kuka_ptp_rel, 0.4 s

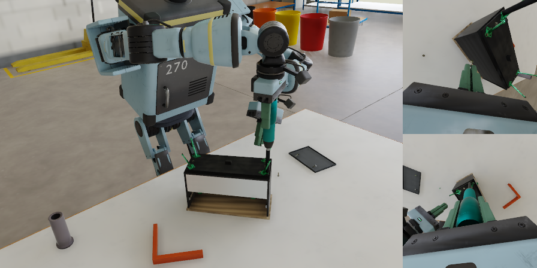R joints 121 12 -100 57 -75 92 20, 600 -95 316, -2 -1 -100, 42 -91 0, 36. L joints 73 28 -68 108 -122 67 62, 473 0 158, 24 -53 -81, -21 -85 49, 2. Torso joints 468. Base. Camera 1143 -685 716, -72 50 -48, 60 80 -7

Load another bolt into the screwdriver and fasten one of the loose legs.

R: PTP_REL {A1 -0.05, A2 0.01, A3 -0.02, A4 0.08, A5 -0.04, A6 -0.08, A7 0.07}
R: GRIP(0.0)
L: PTP_REL {A1 3.48, A2 -5.24, A3 -5.85, A4 3.23, A5 -8.00, A6 -7.69, A7 -17.27}
L: GRIP(0.0)
